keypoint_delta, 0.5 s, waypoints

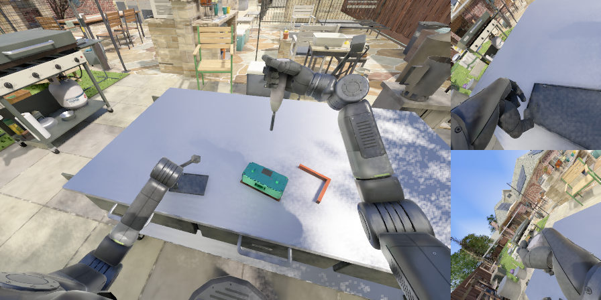R 86 160 459, -98 -9 -15, -15 -2 99, 0, tips 37 65 102, 19 34 73, 5 33 73, -9 28 70, -21 27 69. L -225 575 383, -1 100 0, 59 0 -80, 8, tips 17 -31 106, 18 -63 108, 7 -43 74, -10 -40 66, -21 -39 59. Base. Head 14 41. Camera 597, -1 71 71, 100 1 0

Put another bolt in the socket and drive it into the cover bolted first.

R500499500500501500500501500t497508495i502511481m499510483r498514481l500512478 L510512506502501499496501505t500501501i500500500m500500500r500500500l499500500 B500500500 E499500
